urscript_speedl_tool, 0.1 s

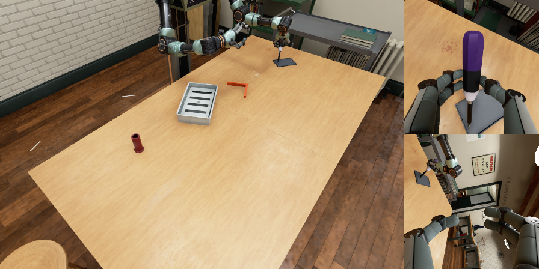R 230 513 1215, 87 -4 49, 3 -99 -13, 40, tips 0 -29 129, 12 28 131, -12 28 131. L 568 780 1645, 21 84 51, 96 -6 -29, 24, tips 0 21 145, 12 -21 146, -12 -21 146. Base. Camera 877, -1 72 69, 100 1 0

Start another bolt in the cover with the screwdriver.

speedl(in_tool([0.000, 0.000, 0.000, 0.00, 0.00, 0.00]), a=5) # right
rq_move(173) # right
set_thumb([0.000, 0.000, 0.000]) # right
set_index([0.000, 0.000, 0.000]) # right
set_middle([0.000, 0.000, 0.000]) # right
speedl(in_tool([-0.040, 0.002, 0.015, -0.04, 0.10, -0.04]), a=5) # left
rq_move(235) # left
set_thumb([0.000, 0.000, 0.000]) # left
set_index([0.000, 0.000, 0.000]) # left
set_middle([0.000, 0.000, 0.000]) # left
set_base([0.000, 0.000, 0.00])
